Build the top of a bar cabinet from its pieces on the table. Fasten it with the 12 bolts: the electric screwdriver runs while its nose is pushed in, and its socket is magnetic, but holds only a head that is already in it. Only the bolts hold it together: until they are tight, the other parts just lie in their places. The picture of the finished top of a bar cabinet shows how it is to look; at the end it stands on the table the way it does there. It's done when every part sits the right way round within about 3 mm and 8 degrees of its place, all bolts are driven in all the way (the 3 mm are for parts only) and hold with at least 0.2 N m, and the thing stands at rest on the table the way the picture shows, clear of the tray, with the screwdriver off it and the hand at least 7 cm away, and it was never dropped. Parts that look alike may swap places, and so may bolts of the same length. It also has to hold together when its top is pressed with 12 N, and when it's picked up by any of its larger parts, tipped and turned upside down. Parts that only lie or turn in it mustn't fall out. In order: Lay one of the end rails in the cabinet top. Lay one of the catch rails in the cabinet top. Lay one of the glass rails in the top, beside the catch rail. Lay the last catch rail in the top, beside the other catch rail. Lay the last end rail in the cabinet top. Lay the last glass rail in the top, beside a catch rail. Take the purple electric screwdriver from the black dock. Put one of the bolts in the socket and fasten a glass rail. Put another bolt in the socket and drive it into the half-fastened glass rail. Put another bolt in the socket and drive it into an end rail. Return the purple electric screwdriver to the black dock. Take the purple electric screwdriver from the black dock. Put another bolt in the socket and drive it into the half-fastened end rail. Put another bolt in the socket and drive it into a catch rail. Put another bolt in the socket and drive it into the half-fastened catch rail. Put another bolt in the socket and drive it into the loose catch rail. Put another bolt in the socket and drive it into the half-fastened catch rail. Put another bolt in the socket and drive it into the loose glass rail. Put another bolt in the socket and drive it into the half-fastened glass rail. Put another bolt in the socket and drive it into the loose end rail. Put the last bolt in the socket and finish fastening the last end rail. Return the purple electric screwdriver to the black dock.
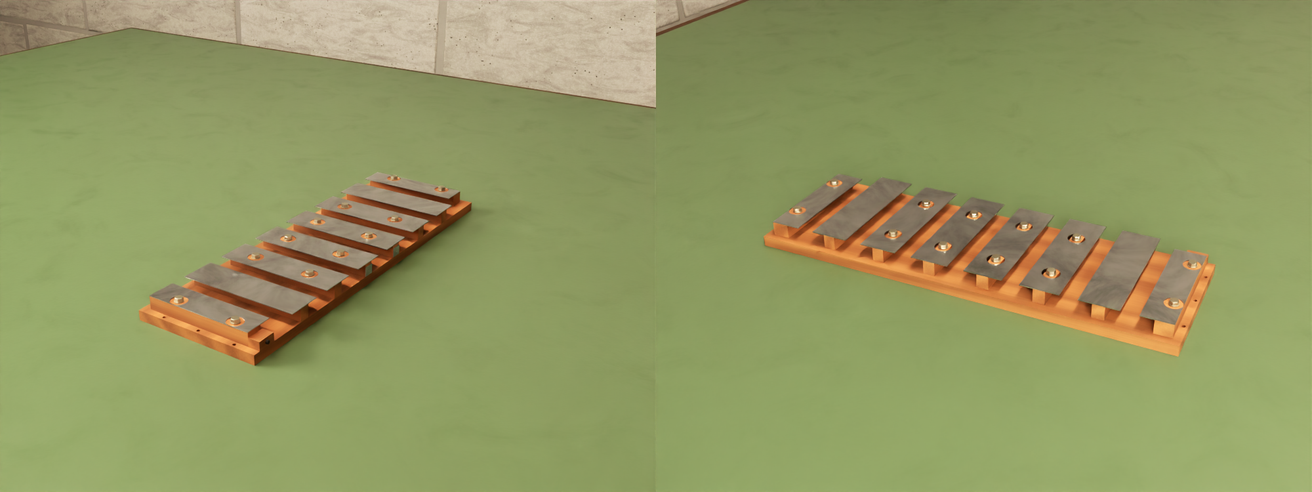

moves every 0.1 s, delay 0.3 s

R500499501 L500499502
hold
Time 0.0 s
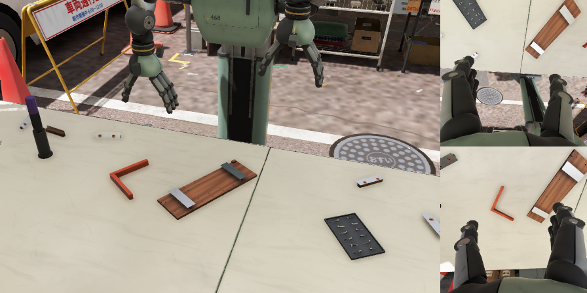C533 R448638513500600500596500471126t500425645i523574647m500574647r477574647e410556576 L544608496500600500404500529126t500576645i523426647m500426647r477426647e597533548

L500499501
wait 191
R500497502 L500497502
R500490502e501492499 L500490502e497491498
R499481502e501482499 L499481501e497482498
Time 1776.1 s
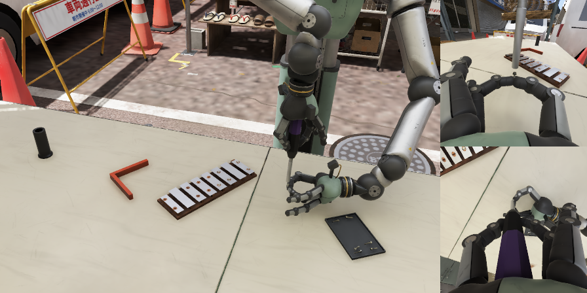C533 R547647474500600500590500543022t500478644i523587642m500518645r477578645e506553532 L546684474400500498498499600000t500507628i523423645m500495630r477422645e653637532

Li500495498r500495498
Li500496498r500496498
Lr500497499
Li500498499
hold
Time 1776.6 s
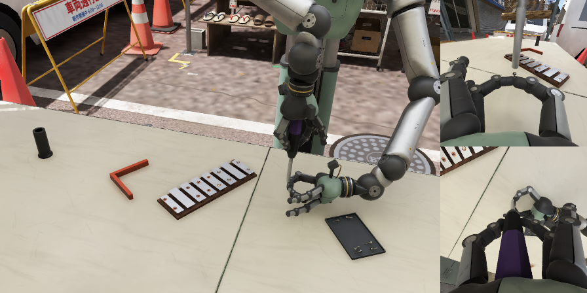C533 R547647474500600500590500543022t500478644i523587642m500518645r477578645e506553532 L546684474400500498498499600000t500507628i523417643m500495630r477417642e653637532

hold
Lr500500499
Li500499500
Lm500505497
Lr500499500
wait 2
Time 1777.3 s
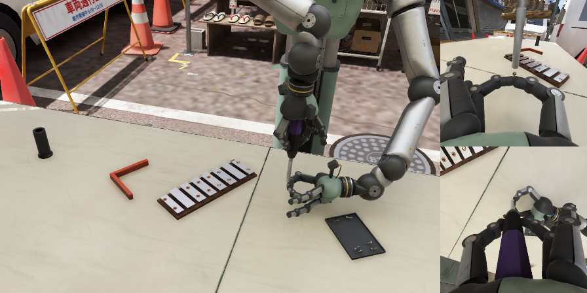C533 R547647474500600500590500543022t500478644i523587642m500518645r477578645e506553532 L546684474400500498498499600000t500507628i523415642m500495630r477416641e653637532

Li500500499
hold
hold
hold
hold
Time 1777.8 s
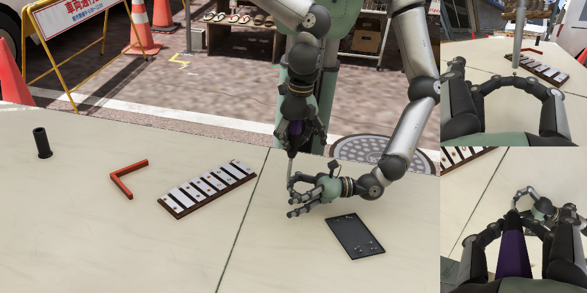C533 R547647474500600500590500543022t500478644i523587642m500518645r477578645e506553532 L546684474400500498498499600000t500507628i523415642m500495630r477415642e653637532

Li500500501
hold
hold
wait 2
Li500500499
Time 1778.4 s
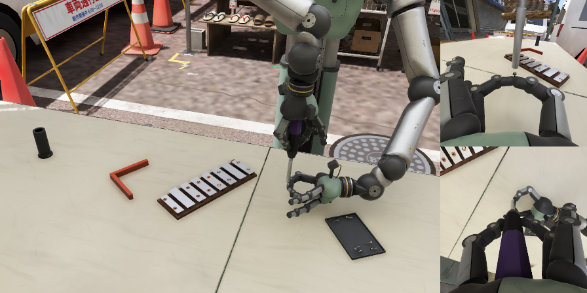C533 R547647474500600500590500543022t500478644i523587642m500518645r477578645e506553532 L546684474400500498498499600000t500507628i523415642m500495630r477415642e653637532

hold
hold
hold
Lt500499500
Li500500501
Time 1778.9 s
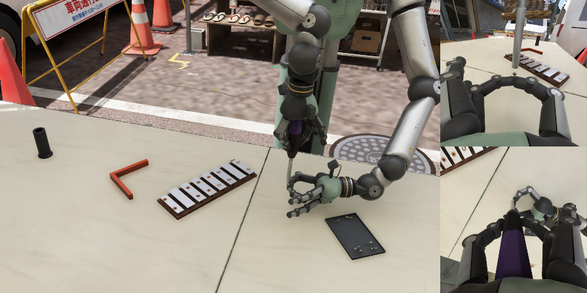C533 R547647474500600500590500543022t500478644i523587642m500518645r477578645e506553532 L546684474400500498498499600000t500507628i523415641m500495630r477415642e653637532

hold
hold
hold
hold
Li500499499
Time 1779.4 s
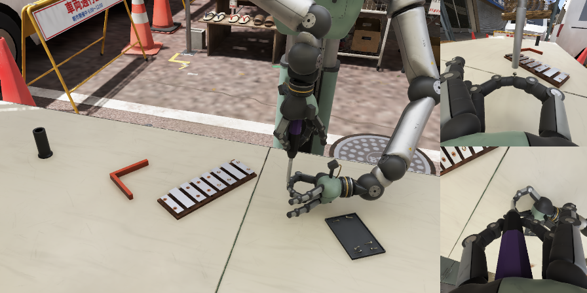C533 R547647474500600500590500543022t500478644i523587642m500518645r477578645e506553532 L546684474400500498498499600000t500507628i523414641m500495630r477415642e653637532

hold
Li500500499
Li500501500
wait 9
R499499502500503500500
R499499501500509500500
R499500501500516499500e504500500
R499501501500523499500e503499500 Le498501498
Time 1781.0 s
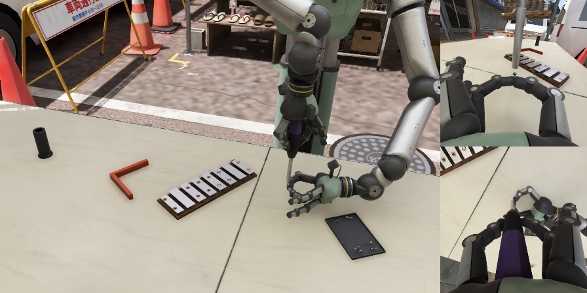C533 R547647474500600500590500543022t500478644i523587642m500518645r477578645e506553532 L546684474400500498498499600000t500507628i523415641m500495630r477415642e653637532

R499500502500524500500 Lm500505496
R499499502500519500500
R498500502500512500500 L499499502
hold
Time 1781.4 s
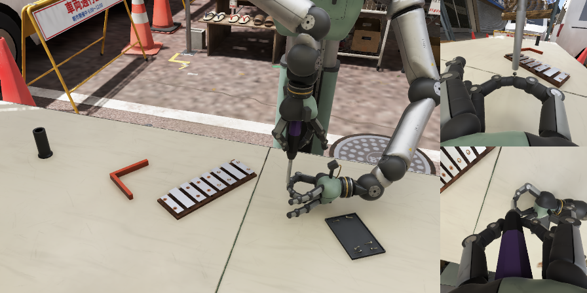C533 R547648473501600500598499521022t500478644i523587642m500518645r477578645e506553532 L546684474400501498498499600000t500507628i523415641m500495630r477415642e654637532

hold
hold
hold
hold
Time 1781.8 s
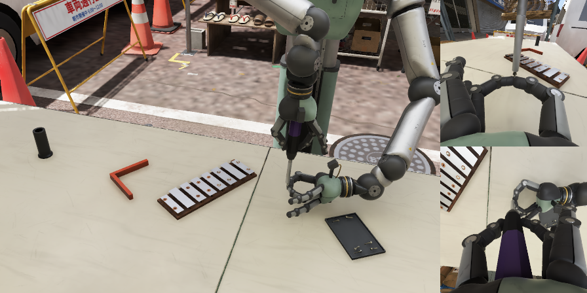C533 R547648473501600500600499501022t500478644i523587642m500518645r477578645e505554532 L546684474400500498498499600000t500507628i523415641m500495630r477415642e654637532

hold
hold
hold
hold
hold
hold
hold
hold
hold
Rm500465480
hold
Lt500499501
hold
hold
Lm500506496
hold
hold
Lm500506495
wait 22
Rt500523491
hold
hold
hold
Rt500523490
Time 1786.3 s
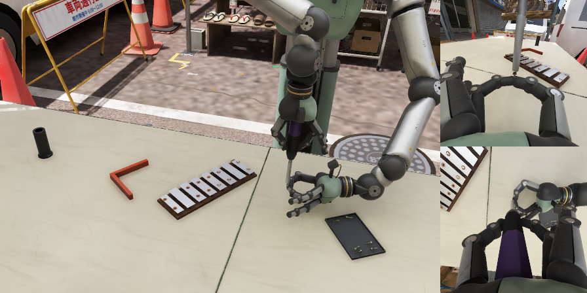C533 R547648473501600500600499502022t500478644i523587642m500518645r477578645e505554532 L546684474400500498498499600000t500507628i523415641m500495631r477415642e654637532

hold
R500499501
hold
R500501502
R499502502
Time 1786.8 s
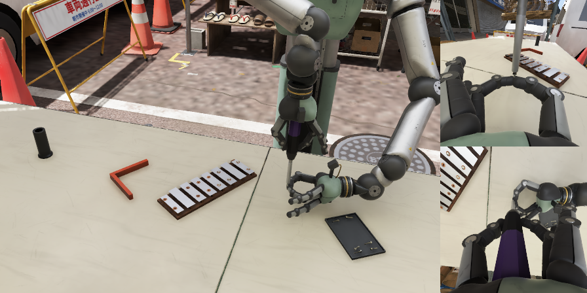C533 R547648473501600500600499502022t500478644i523587642m500518645r477578645e506555532 L546684474400500498498499600000t500507628i523415641m500495631r477415642e654637532

R499501502
R499500502
hold
hold
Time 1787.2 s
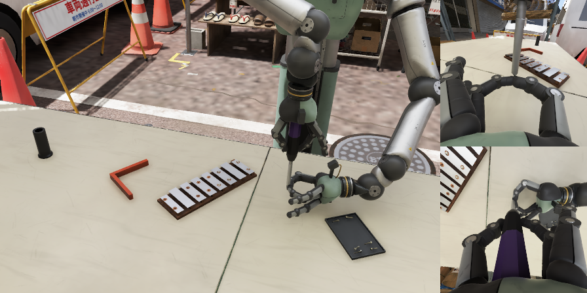C533 R547649473501600500600499502022t500478644i523587642m500518645r477578645e506555532 L546684474400501498498499600000t500507628i523415641m500495631r477415642e654637532

hold
hold
hold
hold
hold
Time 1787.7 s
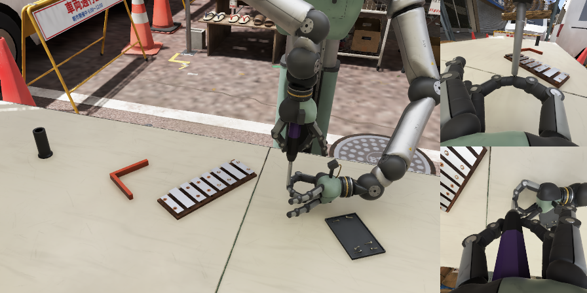C533 R547649473501600500600499502022t500478644i523587642m500518645r477578645e506555532 L546684474400500498498499600000t500507628i523415641m500495631r477415642e654637532

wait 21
R499498502
R499497501
R499496501
hold
hold
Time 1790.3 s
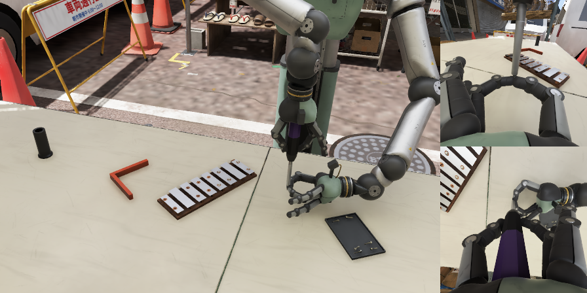C533 R547649473501600500600499502022t500478644i523587642m500518645r477578645e506555532 L546684474400500498498499600000t500507628i523415641m500495631r477415642e654637532

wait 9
R500497502
R499496502
R499495502500501500500e503495500
R499496502500502500500
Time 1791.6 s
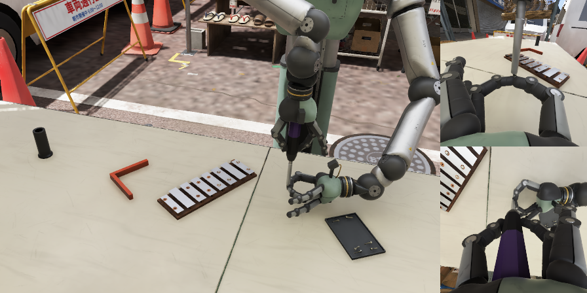C533 R547649473501600500600499502022t500478644i523587642m500518645r477578645e506555532 L546684474400500498498499600000t500507628i523415641m500495631r477415642e654637532

R500498502500503500500e505495500
hold
hold
hold
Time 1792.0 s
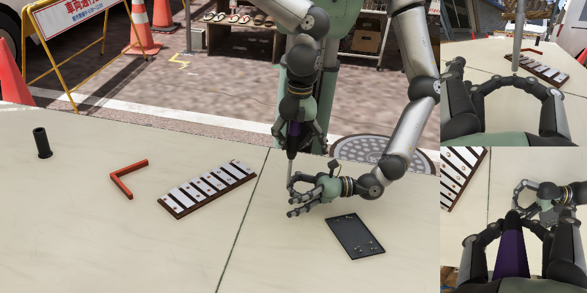C533 R547648473501600501600499499022t500478644i523587642m500518645r477578645e506553532 L546684474400500498498499600000t500507628i523415641m500495631r477415642e653636532

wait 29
Rm500466481
hold
hold
hold
hold
hold
hold
hold
hold
hold
hold
hold
hold
hold
hold
hold
hold
hold
hold
hold
hold
hold
hold
hold
hold
R499499502
R499501503
R499503503
R499503503
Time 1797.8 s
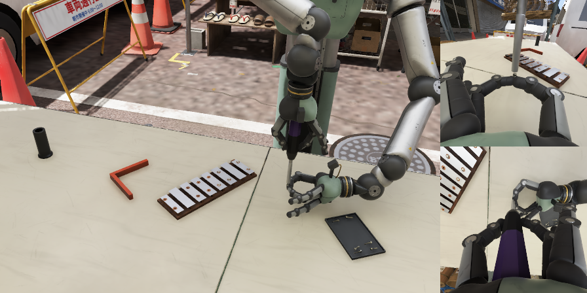C533 R547648473501600500600499498022t500478644i523587642m500518645r477578645e506552532 L546684474400500498498499600000t500507628i523415641m500495631r477415642e653636532

R499501502
hold
hold
hold
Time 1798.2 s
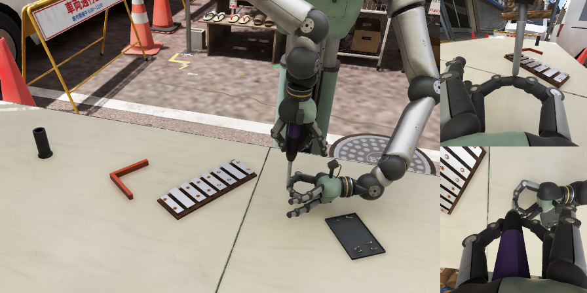C533 R547649474501600500600499498022t500478644i523587642m500518645r477578645e506553532 L546684474400500498498499600000t500507628i523415641m500495631r477415642e653636532

hold
hold
hold
hold
hold
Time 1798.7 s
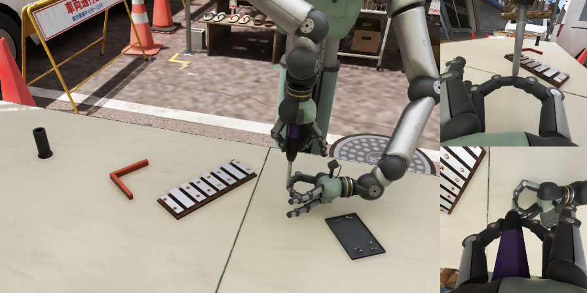C533 R547649474501600500600499498022t500478644i523587642m500518645r477578645e506553532 L546684474400500498498499600000t500507628i523415641m500495631r477415642e653636532

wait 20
R499498502
R499497502
R499497501
hold
hold
